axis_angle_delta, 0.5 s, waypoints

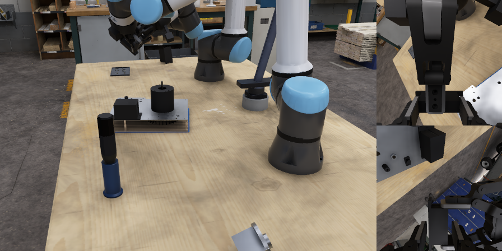R 453 -56 270, 79 34 -51, 11 74 67, 36. L 473 -27 270, -11 -73 -67, -61 58 -54, 54. Camera 562 1199 510, -22 -88 -41, -97 24 0

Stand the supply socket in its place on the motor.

right position: -3.6 -3.5 2.4; rotation: 0.04 0.71 -0.71 4.8
left position: -0.1 1.1 0.8; rotation: 0.80 0.32 0.51 1.0; gripper: 4.4
